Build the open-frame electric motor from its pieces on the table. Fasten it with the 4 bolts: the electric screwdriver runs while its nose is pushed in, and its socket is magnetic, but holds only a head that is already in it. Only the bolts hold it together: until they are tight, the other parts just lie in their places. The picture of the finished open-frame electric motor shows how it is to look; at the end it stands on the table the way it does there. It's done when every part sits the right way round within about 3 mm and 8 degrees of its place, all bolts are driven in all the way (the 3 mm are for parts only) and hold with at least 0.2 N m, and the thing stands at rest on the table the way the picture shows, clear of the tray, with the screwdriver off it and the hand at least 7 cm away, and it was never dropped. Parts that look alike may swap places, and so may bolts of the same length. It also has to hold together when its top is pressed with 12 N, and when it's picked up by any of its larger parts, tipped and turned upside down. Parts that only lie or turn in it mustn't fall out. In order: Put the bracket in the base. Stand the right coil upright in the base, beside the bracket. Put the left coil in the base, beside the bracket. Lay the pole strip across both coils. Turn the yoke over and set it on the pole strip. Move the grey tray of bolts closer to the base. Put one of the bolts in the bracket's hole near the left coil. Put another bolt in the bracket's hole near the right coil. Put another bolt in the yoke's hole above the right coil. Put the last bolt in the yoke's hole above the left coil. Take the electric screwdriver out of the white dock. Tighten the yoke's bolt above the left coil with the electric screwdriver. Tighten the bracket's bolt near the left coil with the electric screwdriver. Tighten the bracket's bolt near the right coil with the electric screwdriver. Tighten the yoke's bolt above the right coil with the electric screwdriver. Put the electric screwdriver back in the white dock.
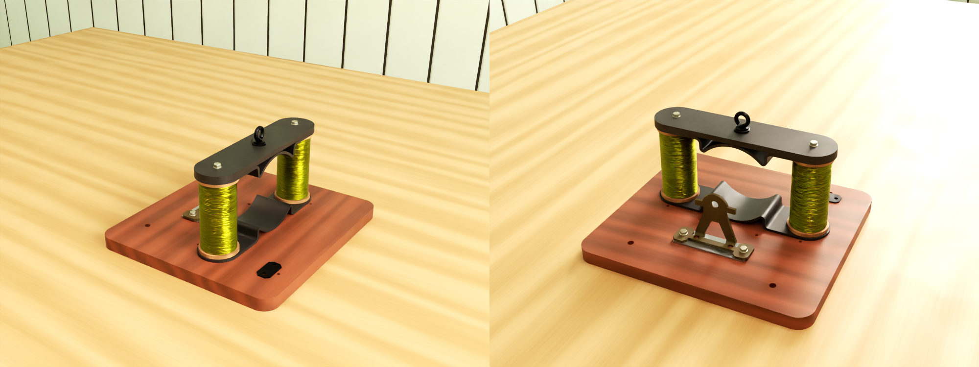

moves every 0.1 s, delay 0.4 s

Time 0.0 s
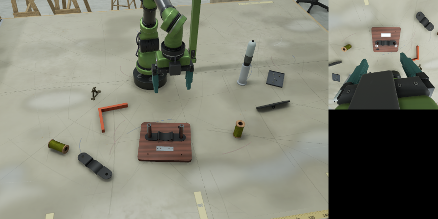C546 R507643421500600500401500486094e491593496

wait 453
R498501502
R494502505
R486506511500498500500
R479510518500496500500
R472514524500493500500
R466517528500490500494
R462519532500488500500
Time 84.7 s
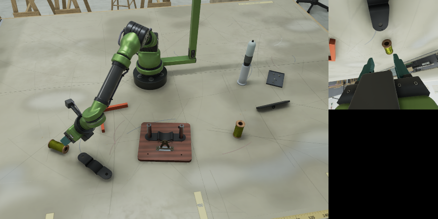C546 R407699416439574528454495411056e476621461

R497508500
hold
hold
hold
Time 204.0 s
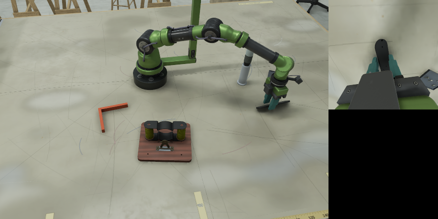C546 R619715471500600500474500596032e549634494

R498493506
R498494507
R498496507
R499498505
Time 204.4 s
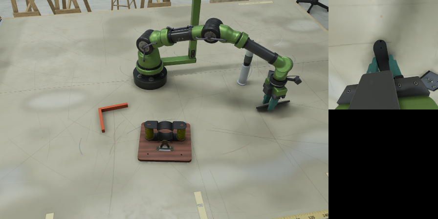C546 R619715472500600500474500596032e549633495

R499499503e498498497
hold
hold
R501500500500500500468
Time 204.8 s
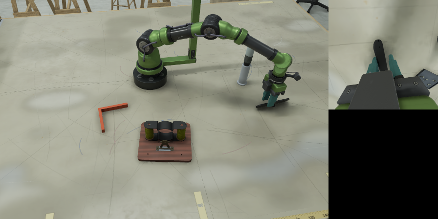C546 R618713475500600500474500596032e548630496

hold
R500500500
hold
hold
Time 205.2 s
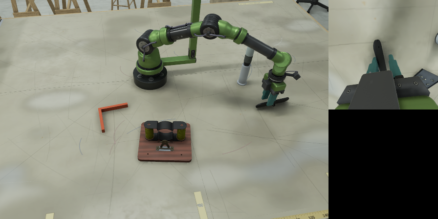C546 R618713475500600500474500596032e548630495

hold
hold
hold
hold
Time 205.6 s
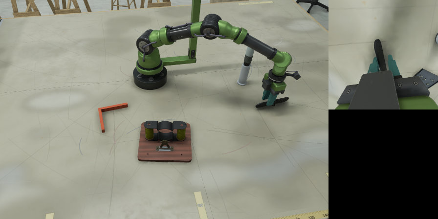C546 R618713475500600500474500596013e548630495

hold
hold
hold
hold
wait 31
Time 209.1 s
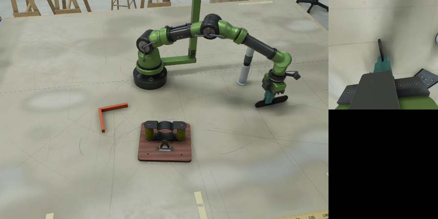C546 R618713475500600500474500596004e548630495

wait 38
R500499500
R500495500
R498489498500499499500
R494485493500497497500
R489483487501494495500
R482485479501487492500
R476487473500481488500
R471489469498477485500
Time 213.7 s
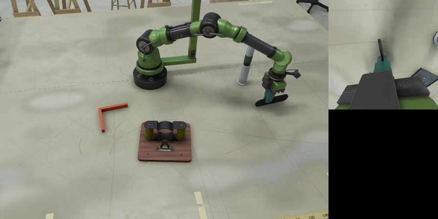C546 R617709474502600500472500596004e545627495

R469490466497476483500
R468491464496475483500
R468492463494475483500
R468494464492476483500
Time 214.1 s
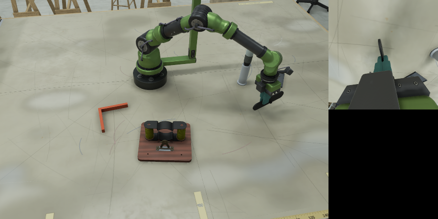C546 R609704465515599502452506588004e535618489

R468496464491477483500e444508467
R468498463490477482500
R467500463489478482500
R467504464487479482500
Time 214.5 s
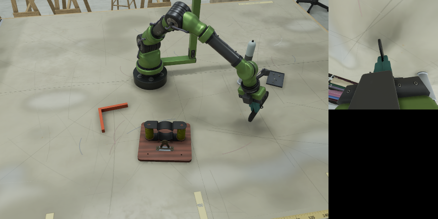C546 R595701450539592504428528563004e514610478

R468508465486481482500
R472513469486483483500
R477518475487486485500
R485522484490490489500
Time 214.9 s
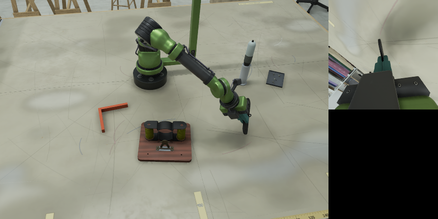C546 R579701432562578507424559526004e482620461

R492522492494494493500
R497517497497497496500
R499511500
hold
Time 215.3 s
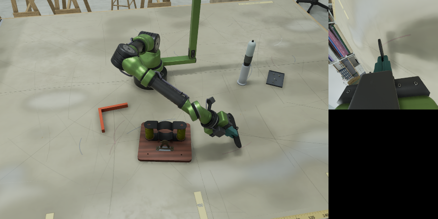C546 R569707422575565507435576500004e466636455

R500501501
hold
hold
hold
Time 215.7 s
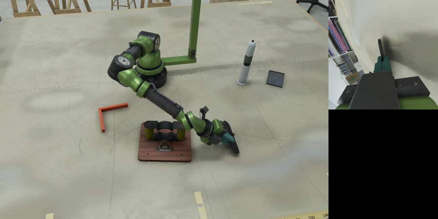C546 R568714421578562508439579494004e462647453

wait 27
R500501500
R500504500500500499515
R500503500500500499509
hold
hold
hold
hold
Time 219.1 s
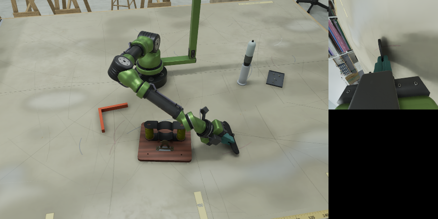C546 R568715421579561508439579494004e462648453

R499500500
R496501500500499502500
R493502500500500504500
R491502499499500505500
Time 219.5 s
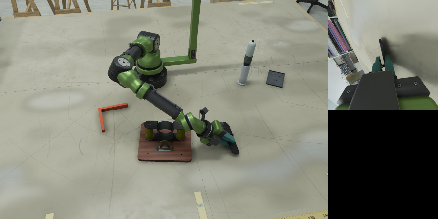C546 R568715421579561508439579494013e462648453

R489501499499500506510
R492498500499500508500
R496495501499500512530
R499494503498500521500
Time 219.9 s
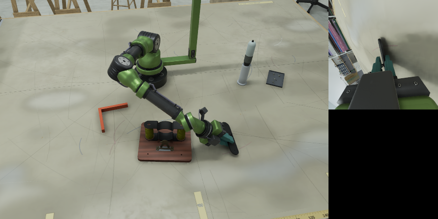C546 R566715421577564508437577494013e462646453

R499495504497500528522e554453514
R503494505496500531500
R506495505496500532500
R507497506496500530500
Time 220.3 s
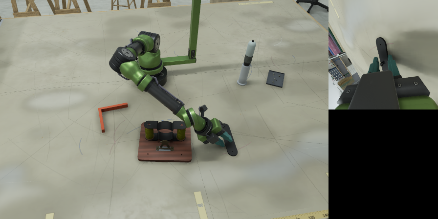C546 R564714421566575507425566492041e471632456

R506500506497500527500
R505502504497500519500
R504502503498500511500
R502502502499500505500
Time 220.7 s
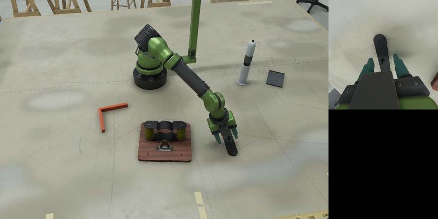C546 R565712423525597503404525490056e498619463

hold
hold
hold
hold
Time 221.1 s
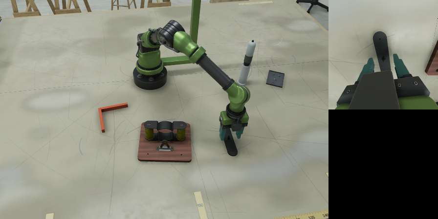C546 R567712425501600500401501490056e509621466

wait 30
R500503500
R500509500500501500500
R500513500
R499513500500502500500
R499509500
